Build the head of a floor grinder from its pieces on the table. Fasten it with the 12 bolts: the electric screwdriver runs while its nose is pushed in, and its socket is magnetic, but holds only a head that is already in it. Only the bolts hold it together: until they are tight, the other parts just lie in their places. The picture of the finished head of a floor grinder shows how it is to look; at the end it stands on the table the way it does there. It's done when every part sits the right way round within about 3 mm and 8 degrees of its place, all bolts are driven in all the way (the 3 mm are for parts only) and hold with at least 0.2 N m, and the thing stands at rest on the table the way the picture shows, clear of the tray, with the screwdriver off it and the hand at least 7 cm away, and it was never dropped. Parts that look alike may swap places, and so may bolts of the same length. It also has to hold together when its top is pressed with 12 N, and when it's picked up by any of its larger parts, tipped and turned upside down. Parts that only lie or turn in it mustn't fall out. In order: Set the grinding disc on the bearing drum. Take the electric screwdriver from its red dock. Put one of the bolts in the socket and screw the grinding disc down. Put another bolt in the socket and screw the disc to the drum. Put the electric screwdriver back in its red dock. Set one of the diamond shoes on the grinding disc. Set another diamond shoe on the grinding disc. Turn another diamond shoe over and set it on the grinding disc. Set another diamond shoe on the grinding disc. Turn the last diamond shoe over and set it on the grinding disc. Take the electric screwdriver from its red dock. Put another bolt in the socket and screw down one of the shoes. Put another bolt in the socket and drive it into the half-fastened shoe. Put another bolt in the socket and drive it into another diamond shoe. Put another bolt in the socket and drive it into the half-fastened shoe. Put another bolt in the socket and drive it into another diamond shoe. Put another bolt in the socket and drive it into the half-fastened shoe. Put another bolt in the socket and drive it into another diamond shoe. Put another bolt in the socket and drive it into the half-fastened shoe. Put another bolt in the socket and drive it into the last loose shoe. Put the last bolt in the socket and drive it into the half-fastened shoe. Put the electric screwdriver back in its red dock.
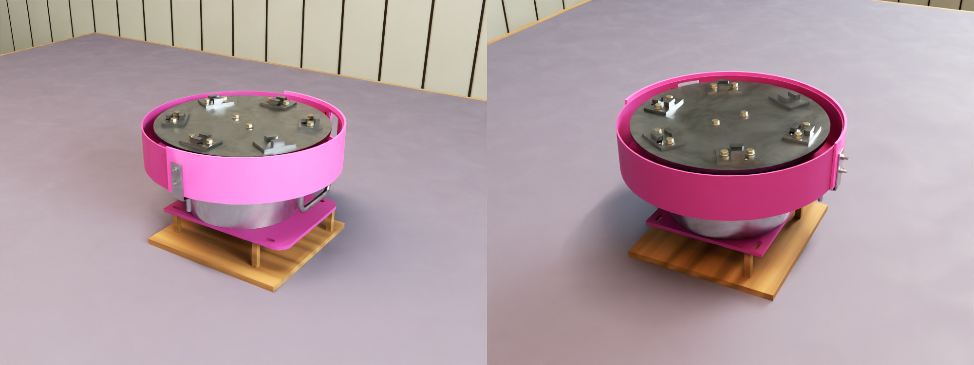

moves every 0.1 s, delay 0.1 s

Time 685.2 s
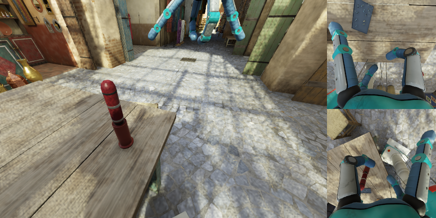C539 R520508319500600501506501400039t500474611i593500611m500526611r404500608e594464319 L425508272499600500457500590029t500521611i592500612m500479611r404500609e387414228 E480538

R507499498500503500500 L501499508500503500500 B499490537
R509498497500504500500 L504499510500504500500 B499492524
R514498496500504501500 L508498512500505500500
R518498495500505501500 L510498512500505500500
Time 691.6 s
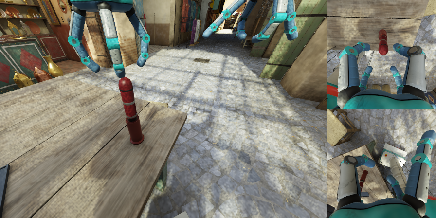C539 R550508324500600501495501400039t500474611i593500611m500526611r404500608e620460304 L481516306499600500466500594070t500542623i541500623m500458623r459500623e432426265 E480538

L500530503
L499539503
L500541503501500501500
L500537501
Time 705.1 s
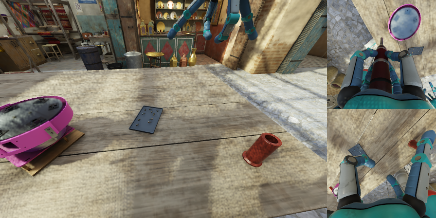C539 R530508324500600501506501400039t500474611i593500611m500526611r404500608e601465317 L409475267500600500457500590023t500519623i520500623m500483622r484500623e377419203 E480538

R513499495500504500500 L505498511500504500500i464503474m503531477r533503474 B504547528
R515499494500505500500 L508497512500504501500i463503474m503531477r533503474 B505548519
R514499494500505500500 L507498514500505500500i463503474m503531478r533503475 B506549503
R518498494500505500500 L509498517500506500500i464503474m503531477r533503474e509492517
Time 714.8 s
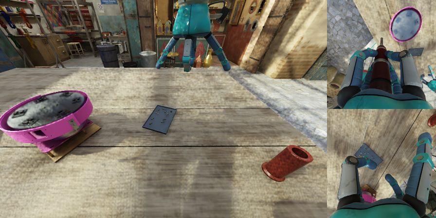C539 R516528326509600499461503408029t500478609i588500615m500520609r412500615e581477322 L413475275500600500466500594023t500519622i520500623m500483622r484500623e380416210 E480538

R467533510502515496500t500502500i496500502m500498500r501500500 Lt501475484i464506474m505528481r531506478
R467535509502515496500i499500500m500498500r498500499 Lt501475484i464506474m505528481r531506478
R467535508502515496500t500502500i498500501m500498500 Lt501475484i464506474m505528481r531506478
R467534508503515496500m500498500 Lt501475484i464506474m505528481r531506478
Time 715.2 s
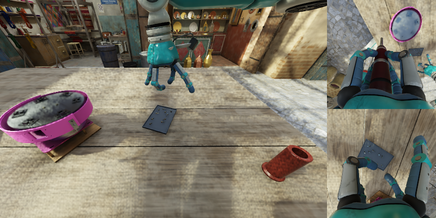C539 R503542331515599498443507418025t500480610i583500618m500518609r416500618e566484321 L413475275500600500466500594023t500519622i520500623m500483622r484500623e380416210 E480538

R469531508503514497500t500502500m500498500 Lt501475484i464506474m505528481r531506478
R474526506503512498500t500502500m500498500 Lt501475484i464506474m506528481r531506478
R482517504502509498500t500499501i505500497m500502502r495500497 Lt501475484i464506474m506528481r531506478
R489509503501505499500i513500491r490500492 Lt501475484i464506474m506527482r531506478
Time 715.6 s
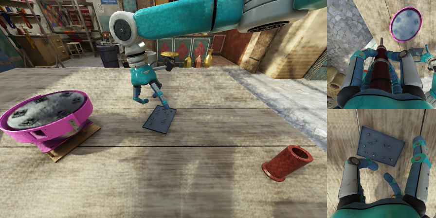C539 R489558334521598497426514434020t500482610i582500619m500516609r413500616e545492315 L413475275500600500466500594023t500519622i520500623m500483622r484500623e380416210 E480538

R495502501501502500500 Lt501475484i464506474m506527482r531506478
Ri510500492r494500495 Lt501475484i464506474m506527482r531506478
Rt500500501 Lt501475484i464506474m506527482r531506478
Rr499500499 Lt501475484i464506474m506527482r531506478
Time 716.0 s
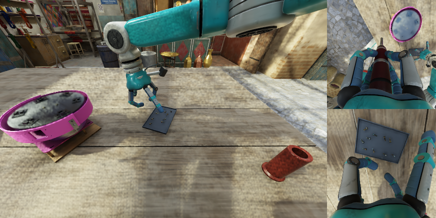C539 R486560335521598497424515436024t500481611i594500611m500518611r405500609e542492314 L413475275500600500466500594023t500519622i520500623m500483622r484500623e380416210 E480538

Ri501500499 Lt501475484i464506474m506527482r531506478
Lt501475484i464506474m506527482r531506478
Lt501475484i464506474m506527482r531506478
Lt501475484i464506474m506527482r531507478
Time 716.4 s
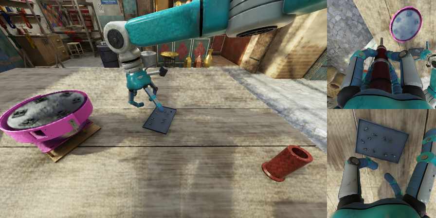C539 R486560335521598497424515436025t500481611i596500608m500519611r405500610e543492314 L413475275500600500466500594023t500519622i520500623m500483622r484500623e380416210 E480538

Lt501475484i464506474m506527482r530507478
Lt501475484i464506474m506527482r530507478
Lt501475484i464506474m506527482r530507478
Lt501475484i464506474m506527482r530507478
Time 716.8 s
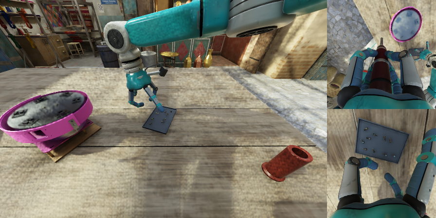C539 R486560335521598497424515436024t500481611i596500608m500519611r405500610e543492314 L413475275500600500466500594023t500519622i520500623m500483622r484500623e380416210 E480538

Lt501475484i464506474m506527482r530507478
Lt501475484i464506474m506527482r530507478
Lt501475484i464506474m506527482r530507478
Lt501475484i464506474m506527482r530507478
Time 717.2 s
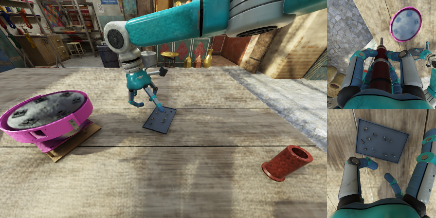C539 R487560335521598497424515436024t500481611i596500608m500519611r405500610e543492314 L413475275500600500466500594023t500519622i520500623m500483622r484500623e380416210 E480538

Lt501475484i464506474m506527482r530507478
Lt501475484i464506473m506527482r530507478
Lt501475484i464506473m506527482r530507478
Lt501475484i464506474m506527482r530507478
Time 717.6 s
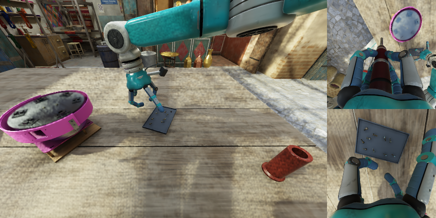C539 R487560335521598497424515436024t500481611i596500608m500519611r405500610e543492314 L413475275500600500466500594023t500519622i520500623m500483622r484500623e380416210 E480538

Lt501475484i464506474m506527482r530507478
Lt501475484i464506473m506527482r530507478
Lt501475484i464506473m506527482r530507478
Lt501475485i464506474m506527483r530507479
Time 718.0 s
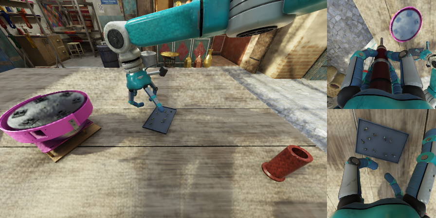C539 R487560335521598497424515436024t500481611i596500608m500519611r405500610e543492314 L413475275500600500466500594023t500519622i520500623m500483622r484500623e380416210 E480538

Lt501475485i464506474m506527483r530507479
Lt501475485i464506474m506527483r530507479
Lt501475484i464506474m506527483r530507479
Lt501474483i464506473m506527482r530507478
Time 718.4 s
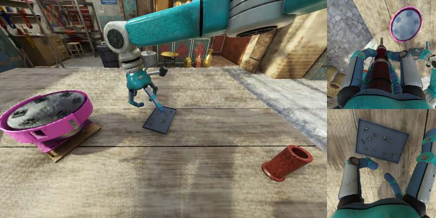C539 R486560335521598497424515436024t500481611i596500608m500519611r405500610e543492314 L413475275500600500466500594023t500519622i520500623m500483622r484500623e380416210 E480538

Lt501474483i464506473m506527482r530507478
Lt501475484i464507474m506527483r530507479
Lt501475484i464507474m506527482r530507479
Lt501475484i464507474m506527483r530507479
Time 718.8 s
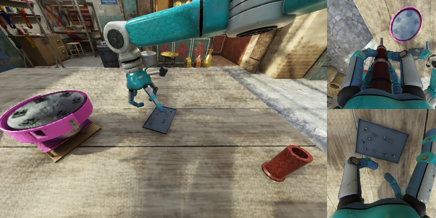C539 R486560335521598497424515436024t500481611i596500608m500519611r405500610e543492314 L413475275500600500466500594023t500519622i520500623m500483622r484500623e380416210 E480538

Lt501475484i464507474m506526483r530507479
Lt501475484i464507474m507526483r530507479
Lt501474484i464507474m507526483r530507479
Lt501474484i464507474m507526483r530507479
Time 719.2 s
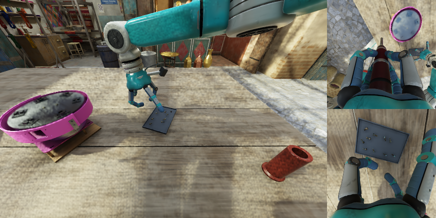C539 R486560335521598497424515436024t500481611i596500608m500519611r405500610e543492314 L413475275500600500466500594023t500519622i520500623m500483622r484500623e380416210 E480538

Lt501475484i464507474m507526483r530507479
Lt501475484i464507474m507526483r530507479
Lt501475484i464507474m507526483r530507479
Lt501474484i464507474m507526483r530507479
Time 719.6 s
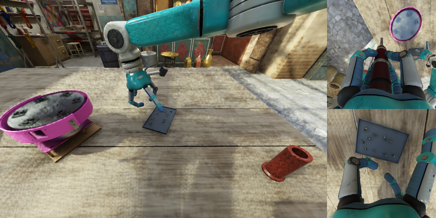C539 R486560335521598497424515436024t500481611i596500608m500519611r405500610e543492314 L413475275500600500466500594023t500519622i520500623m500483622r484500623e380416210 E480538

R501499500501503500500t500501500 Lt501474484i464507474m507526483r530508479
R501500500502509501500 Lt501475484i464507474m507526483r530508479
R503501501504518502500t500501499m500498499 Lt501475484i464507474m507526483r530508479
R506501504506530502500t500503498i497500503m500495498r501500501 Lt501475484i464507474m507526483r530508479
